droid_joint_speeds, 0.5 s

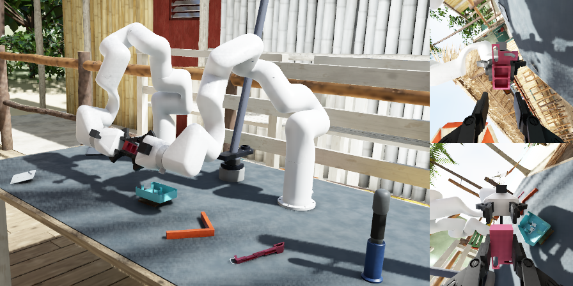R joints 35 26 -50 145 84 112 -106, 382 -160 156, 0 100 0, 50 0 -87, 31. L joints 90 43 -64 138 137 107 99, 412 -90 173, 0 -100 0, 50 0 -87, 42. Camera 1287 1016 518, -74 -64 -22, -66 75 4

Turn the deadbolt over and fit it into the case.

[0.00, 0.00, 0.00, 0.00, 0.00, 0.00, 0.00, 0.99, 0.04, 0.01, 0.09, -0.10, 0.12, -0.13, 0.03, 0.53]
